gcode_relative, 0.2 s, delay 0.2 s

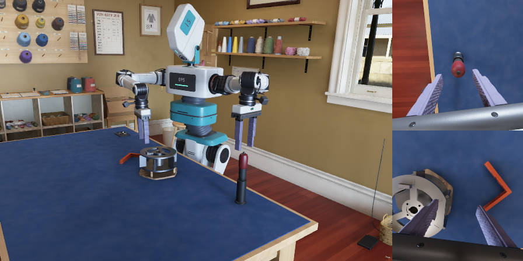R 462 25 149, -4 3 -100, -40 -92 -1, 84. L 459 622 247, 0 -1 -100, 99 -12 0, 66. Base. Camera 1505 1232 622, -75 -61 -26, -64 77 3

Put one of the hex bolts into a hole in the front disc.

T1 G91 G1 X-3.3 Y-45.2 Z-6.1 A0.2 B-0.4 C0.0 S27.1
